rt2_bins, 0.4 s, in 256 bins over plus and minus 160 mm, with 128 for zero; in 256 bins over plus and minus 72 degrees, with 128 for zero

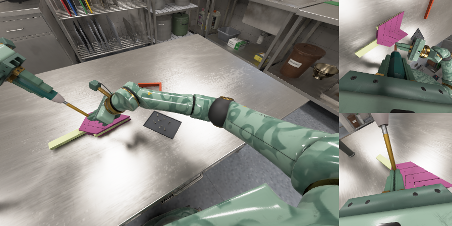R 560 165 95, 29 79 -54, 94 -34 0, 3. L 593 249 224, -20 -49 -85, -28 -80 53, 30. Base. Head -18 52. Camera 185 -23 498, 58 -20 -79, -32 -95 0

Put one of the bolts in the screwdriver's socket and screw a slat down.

0 128 128 128 128 128 128 214 128 128 128 128 128 128 254 128 128 128 128 128
